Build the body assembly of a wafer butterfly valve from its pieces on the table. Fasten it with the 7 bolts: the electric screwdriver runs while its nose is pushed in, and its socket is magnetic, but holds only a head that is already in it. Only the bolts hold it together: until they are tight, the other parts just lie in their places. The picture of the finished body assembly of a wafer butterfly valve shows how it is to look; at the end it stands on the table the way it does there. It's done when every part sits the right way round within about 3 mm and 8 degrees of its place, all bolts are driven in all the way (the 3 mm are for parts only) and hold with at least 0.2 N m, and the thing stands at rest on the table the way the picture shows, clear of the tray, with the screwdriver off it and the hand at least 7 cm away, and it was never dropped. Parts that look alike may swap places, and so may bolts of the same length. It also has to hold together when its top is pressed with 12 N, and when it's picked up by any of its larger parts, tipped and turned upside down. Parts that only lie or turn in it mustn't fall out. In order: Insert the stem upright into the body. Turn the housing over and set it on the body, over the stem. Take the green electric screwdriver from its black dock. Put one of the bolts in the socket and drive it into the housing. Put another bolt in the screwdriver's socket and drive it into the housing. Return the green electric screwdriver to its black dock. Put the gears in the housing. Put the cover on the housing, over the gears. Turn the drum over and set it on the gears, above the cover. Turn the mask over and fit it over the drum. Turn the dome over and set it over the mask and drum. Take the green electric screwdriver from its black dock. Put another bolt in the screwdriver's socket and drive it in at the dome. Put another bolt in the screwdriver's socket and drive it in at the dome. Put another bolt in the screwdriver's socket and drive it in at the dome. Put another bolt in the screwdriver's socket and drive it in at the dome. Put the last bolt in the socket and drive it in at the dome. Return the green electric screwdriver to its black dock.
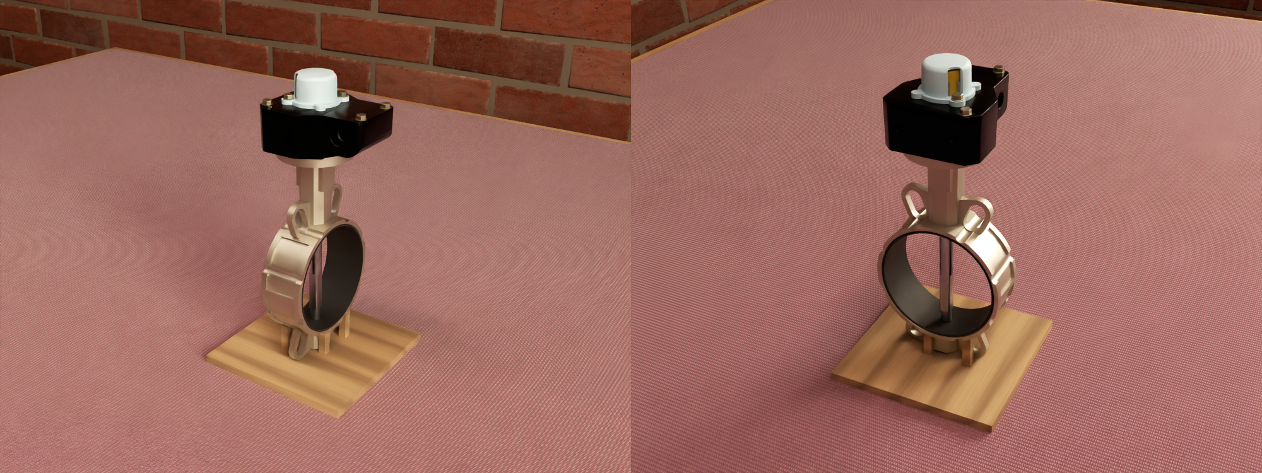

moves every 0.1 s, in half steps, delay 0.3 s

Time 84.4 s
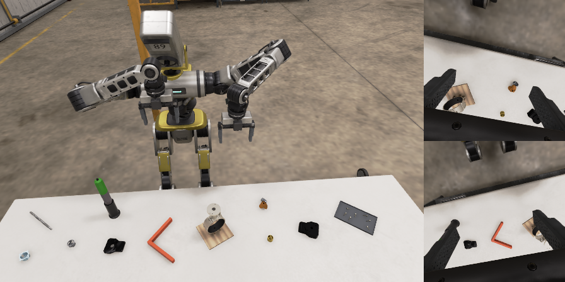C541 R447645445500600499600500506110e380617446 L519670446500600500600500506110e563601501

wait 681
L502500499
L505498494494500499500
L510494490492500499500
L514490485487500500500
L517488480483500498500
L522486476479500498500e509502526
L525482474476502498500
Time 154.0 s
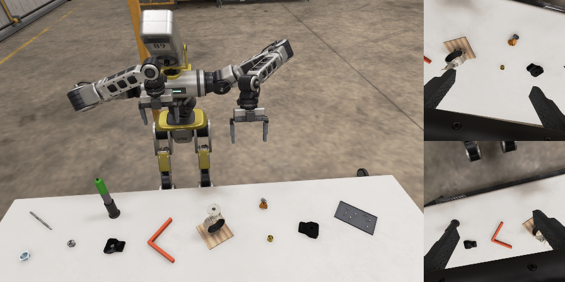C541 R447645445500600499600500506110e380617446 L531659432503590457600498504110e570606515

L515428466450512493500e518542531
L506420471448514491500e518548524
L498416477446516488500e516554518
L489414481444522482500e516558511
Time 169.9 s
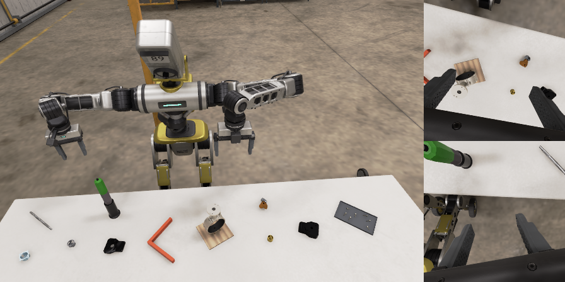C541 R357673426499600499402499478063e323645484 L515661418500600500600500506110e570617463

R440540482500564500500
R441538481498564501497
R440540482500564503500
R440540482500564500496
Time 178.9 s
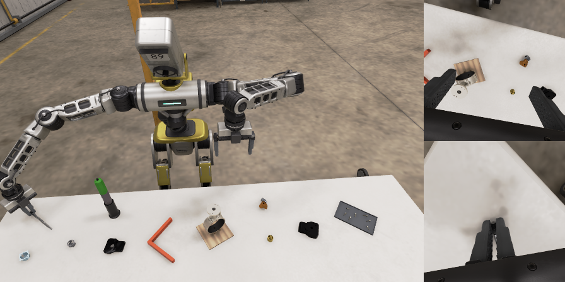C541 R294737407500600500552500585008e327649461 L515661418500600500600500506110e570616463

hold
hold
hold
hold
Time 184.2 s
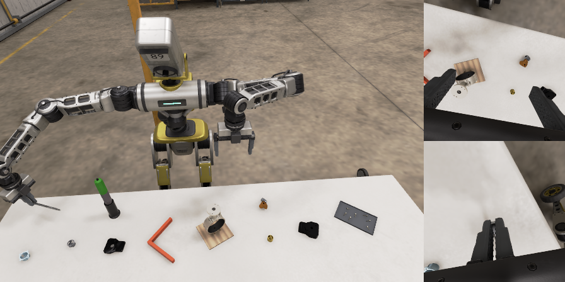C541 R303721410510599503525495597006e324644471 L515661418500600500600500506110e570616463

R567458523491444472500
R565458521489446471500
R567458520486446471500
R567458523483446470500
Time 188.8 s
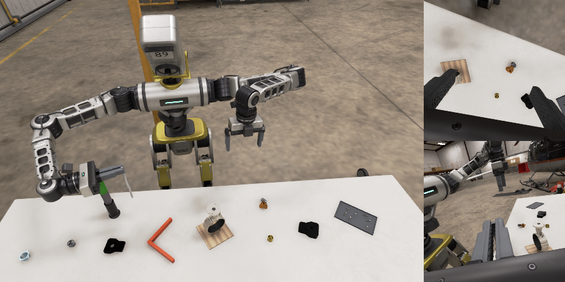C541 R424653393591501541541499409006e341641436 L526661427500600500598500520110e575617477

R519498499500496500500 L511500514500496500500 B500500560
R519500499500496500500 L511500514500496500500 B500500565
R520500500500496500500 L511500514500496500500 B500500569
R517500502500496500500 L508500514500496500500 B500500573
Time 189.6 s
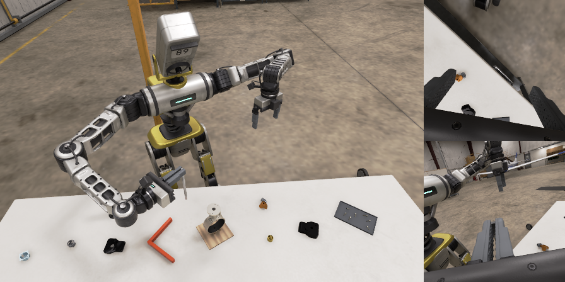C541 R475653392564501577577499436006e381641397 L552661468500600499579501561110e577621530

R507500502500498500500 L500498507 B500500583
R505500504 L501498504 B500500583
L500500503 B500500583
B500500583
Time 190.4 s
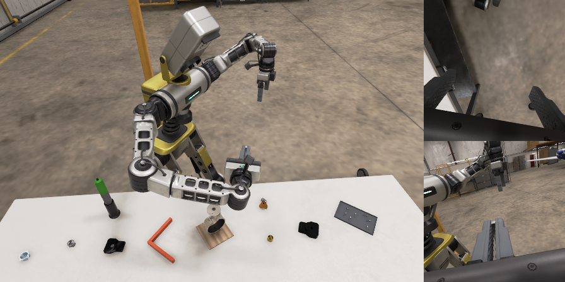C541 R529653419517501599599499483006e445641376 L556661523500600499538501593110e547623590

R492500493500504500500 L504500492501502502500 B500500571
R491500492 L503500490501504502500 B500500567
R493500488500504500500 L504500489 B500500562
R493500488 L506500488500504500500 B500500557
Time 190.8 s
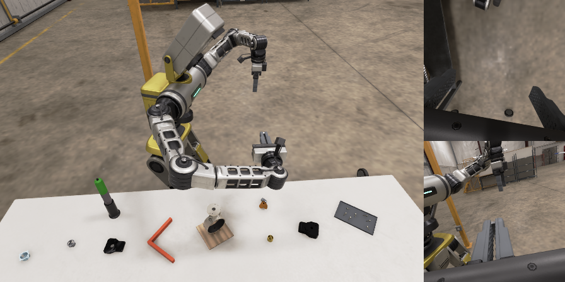C541 R547653441492501600600499508006e480641379 L549661548500600499513501599110e520622613

R492500486500504500500 L508500487500504500500 B500500553
R491500484500504500500 L508500487500504500500 B500500547
R492498483500504500500e483492490 L509500486502504499500 B500500541
R491498482501504502500 L510500483502506499500 B500500535
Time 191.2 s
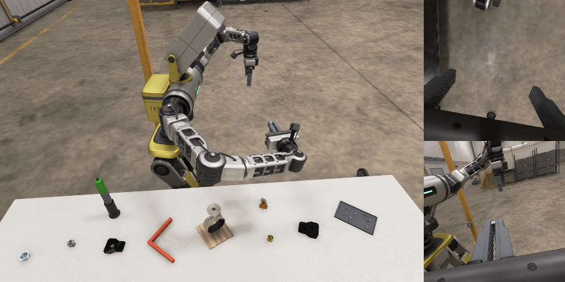C541 R555653454479501598598499521006e495641383 L541661561499600499500501600110e506621620

R492500479500506500500 L510500483500506500500 B500500529
R492502479500506500500 L512500483500506500500 B500500523
R492498479500506500500 L514498482500506500500 B500500516
R492500479500506500500 L514500482500506500500 B500500509
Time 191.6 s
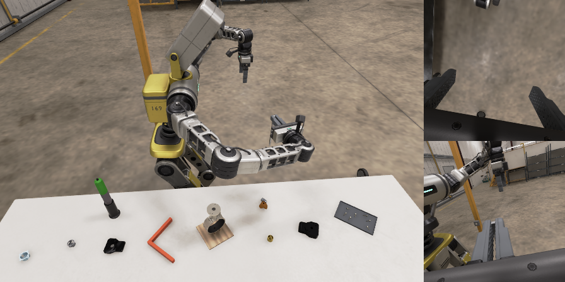C541 R558653463470501595595500530006e507640387 L536661569500600500492500600110e493618624

R492500476500506500500 L514500482500506500500 B502500503
R492500479500506500500 L512500483499504498500 B510500500
R495500486 L509500488499504498500 B523500499
R501502492 L508502494 B536500500
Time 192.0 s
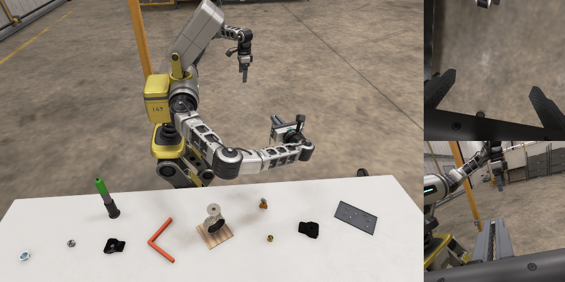C541 R558653463471501596596500529006e508641387 L536661568500600500492500600110e491616624

B547500500
B555500500
B560500500
B562500500
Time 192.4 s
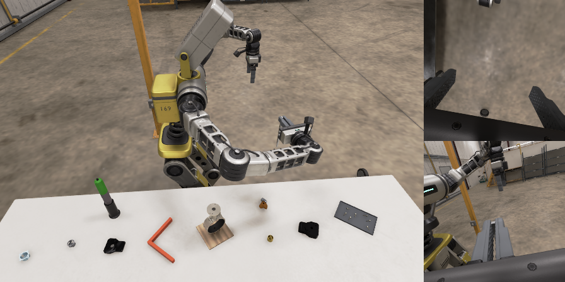C541 R569653461473501596596500527006e514641385 L549661567501600500494500600110e502615623

B561500500
B556500500
B548500501
B538500501
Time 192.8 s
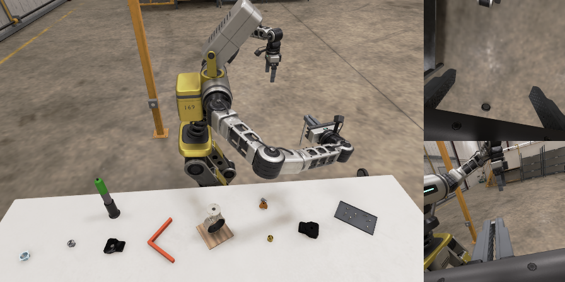C541 R595653462473501596596500527006e540641387 L576661568500600500494501600110e528615625

R497498500502502499500 B526500500
L497498500500500500500 B513500499
L497498500 B503500498
R494498495 L499498496500502500500 B499500492
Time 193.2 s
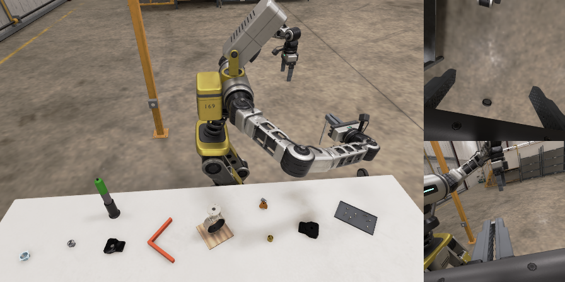C541 R617653464473501596596499527006e564641388 L597661570500600499494501600110e552615626

R493498488500504500500 L506500491500504500500 B499500484
R493500480500506500500 L512500483500506500500 B500500476
R488500477500506500500 L513500478500506500500 B501500469
R487500475500506500500 L513500478500506500500e515488479 B501500461
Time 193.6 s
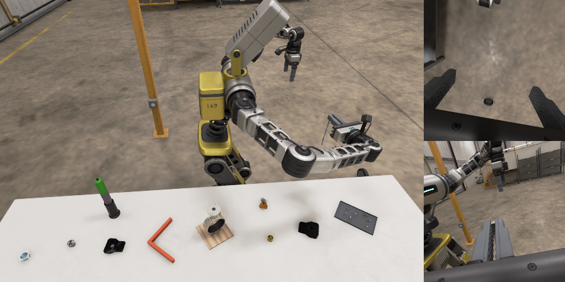C541 R615653460477501597597499523006e560641386 L600661567500600499498501600110e557615624

R488500477500506500500e473500490 L512500479500506500500 B500500454
R486500478500506500500 L511498477500506500500e514492482 B500500448
R485500479500506500500e475494493 L507500480500506500500 B500500442
R487500482501504502500 L509502481500506500500e512500483 B500500437
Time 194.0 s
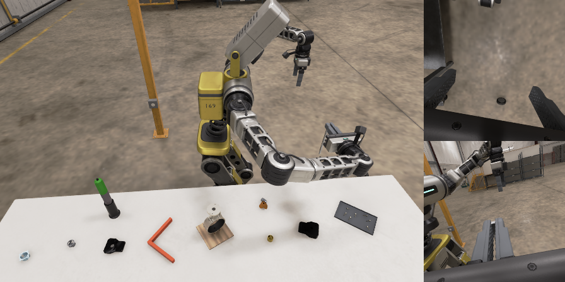C541 R606653443493501600600499507006e539641379 L609661551499600500514501599110e574612614

R486498485500504500500 L506498481499506498500 B500500432
R485500486500504500500 L502500483500504500500 B500500428
R487498490500504500500 L504498485500504500500 B500500424
R488500491500504500500 L502502486500504500500 B500500422
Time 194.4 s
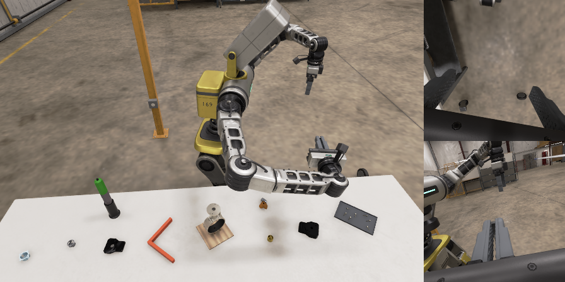C541 R591653426513501599599500487006e517641376 L615661530499600500534501594110e590611601

R491500494 L500500490 B500500420
R492500496500502500500 L500500493499502498500 B500500418
R493500498 L498500494 B500500418
B500500418
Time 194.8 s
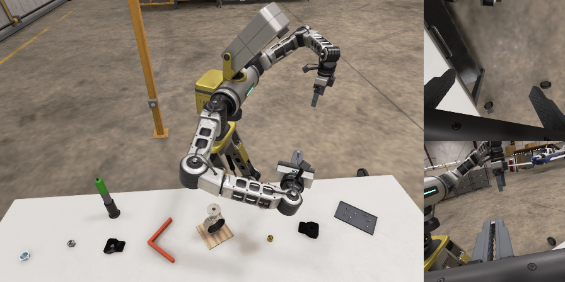C541 R567653407539501592592499461006e482642379 L618661502499600500558500582110e610611577

L500500500 B500500420
R503500500 L501500502 B500500422
R506500501 L502500506 B500500424
R508500501500498500500 L503500508500498500500 B500500427
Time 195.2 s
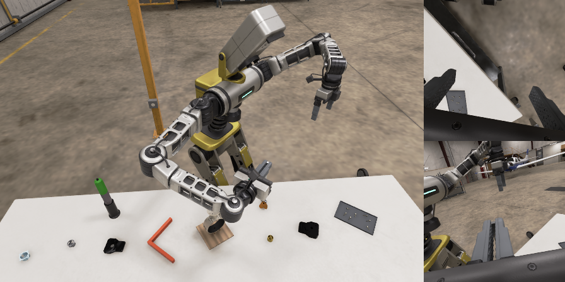C541 R535653396564501577577500436006e443642395 L612661472500600500579501562110e627611542

R508498501 L504500509 B500500431
R513498500500496500500 L506500511500496500500 B500500436
R516500501e515492486 L507500512500496500500 B500500442
R520500500500496500500 L510500513500496500500 B500500448
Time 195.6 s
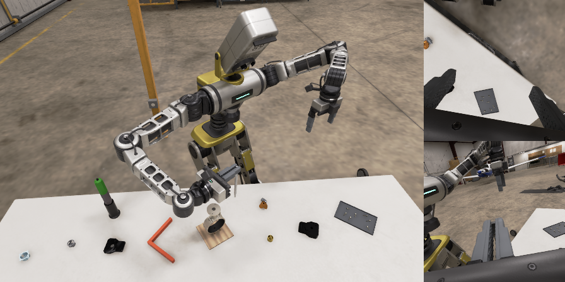C541 R514653393577501563563500423006e425642408 L603661453500600500589501546110e632611523

R522500499500494500500 L512500516500494500500 B500500454
R522502499500494500500 L513502518500494500500 B500500461
R523500498500494500500 L515500516500494500500 B500500468
R525498497500494500500 L516500518500494500500 B500500476
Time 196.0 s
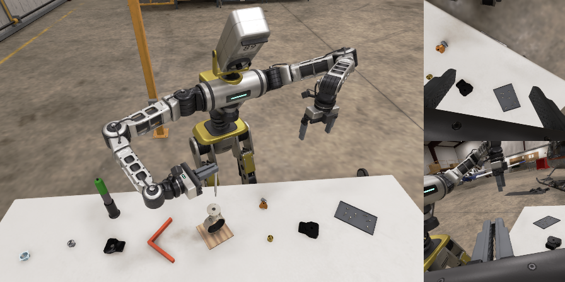C541 R498653394586501552552499414006e411641422 L595661441500600500595500532110e634611503

R528498497500494500500 L516500518500494500500 B500500483
R528500497500494500500 L517500520500494500500 B500500491
R526500495500494500500 L517500520500494500500
R525500497500494500500e521494477 L513500518500494500500
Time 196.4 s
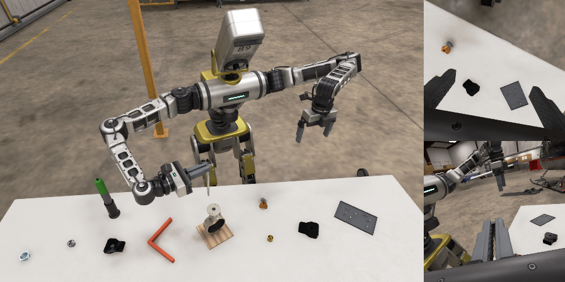C541 R493653394588501548548500412006e407641428 L592661437500600500596500528110e635613495

R519500499500496500500 L510500513
L505500506500498500500
hold
hold
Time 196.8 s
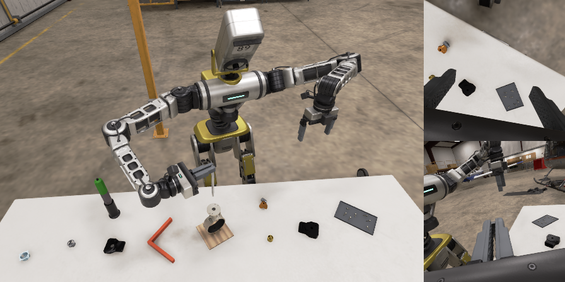C541 R497653394586501551551500414006e410641425 L594661440500600500595500532110e636614498

hold
R500498500
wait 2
R500500500
hold
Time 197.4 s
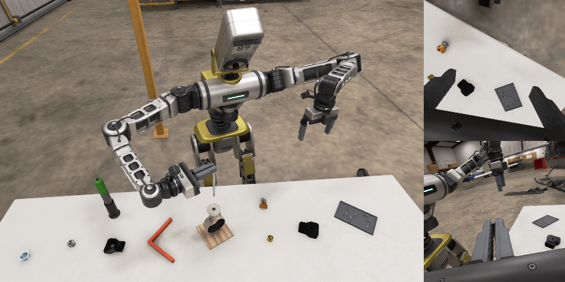C541 R498653394586501551551500414006e410640424 L595661441500600500595500532110e637615499

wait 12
R500498497 L496500498500498503497
R500490483 L480504487498488511500
R498482467 L461510474497476520496
R497484460 L445514463497466530500
R497490465 L434514454497460537495
R498500474 L427514449501456542500e495510474
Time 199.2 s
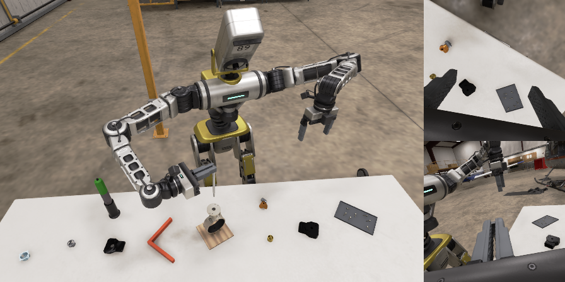C541 R498652392586501551551500414006e411640423 L593662440496600499593504536107e637615498

R500510483 L422514448503454545495
R500516493 L421514447506454545500
R500516500 L422514448510456547494
R500510500 L422512448514458549500e494522465
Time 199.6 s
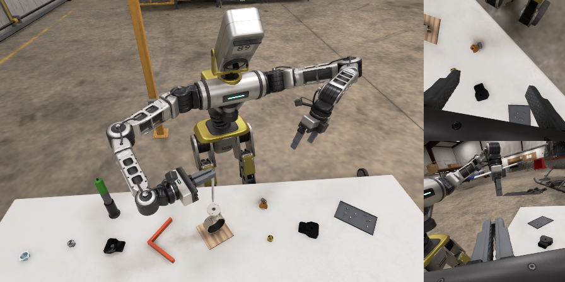C541 R497650384586501551551500414006e417641419 L577665429468594493571529564093e636618491

L423510447517460550495
L426510448520464547500
L426510448523466551495
L425510446525468551500
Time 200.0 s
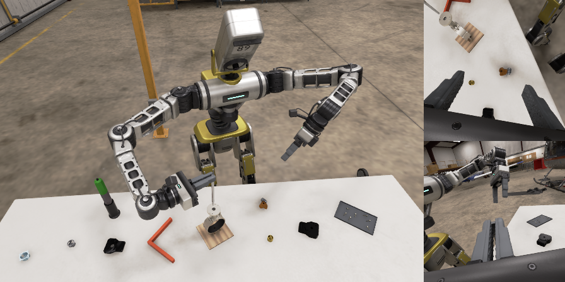C541 R497653384586501551551500414006e417641419 L562667419443581487538540583087e634621485

L426510448527470550496
L429510451529474549500
L434508454529480549497
R500500500 L445506459524484542500e471560464
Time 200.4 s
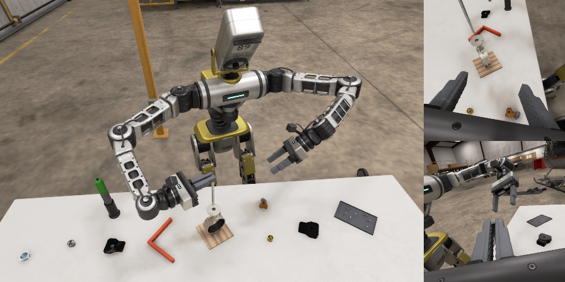C541 R497653384586501551551500414006e417641419 L545669407421559482501531595077e631631475

Re500500500 L458504467519488533500
L477502482511494519500
L492500496
hold
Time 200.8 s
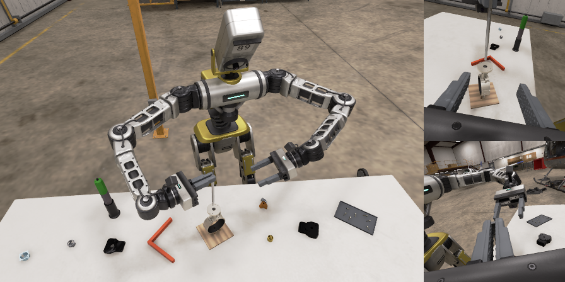C541 R497653384586501551551500414006e417642419 L531671397408533478479507598070e625644466

hold
hold
hold
hold
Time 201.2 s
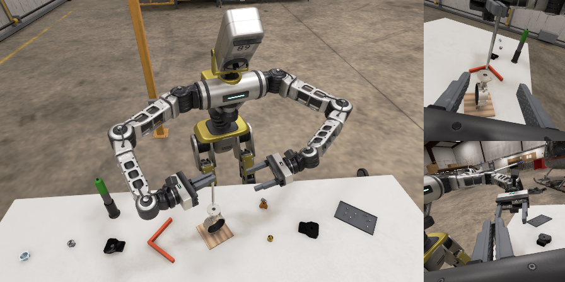C541 R497653384586501551551500414006e417641419 L528672395406526477476500597070e623648464

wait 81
R500502500
R500506500
R501508502500500497500
R501508502
R501508502
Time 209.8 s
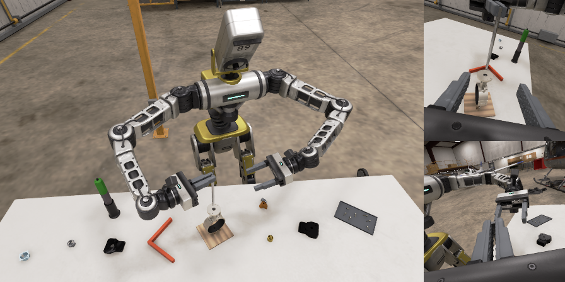C541 R497653384586501551551500414005e417641419 L528672395406527477476500597070e623647464

R500510500
R500508500
hold
hold
